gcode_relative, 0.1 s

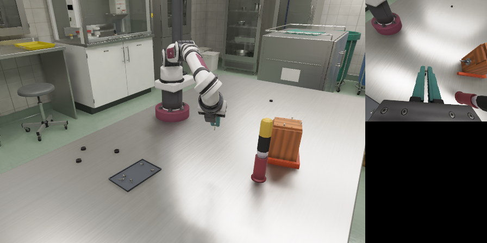R 367 -228 149, -23 63 -74, 94 33 -1, 6. Camera 745 -935 530, -53 73 -43, 81 59 0

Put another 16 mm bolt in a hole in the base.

G91 G1 X14.2 Y18.6 Z7.7 A3.6 B0.7 C-5.2 S0.0
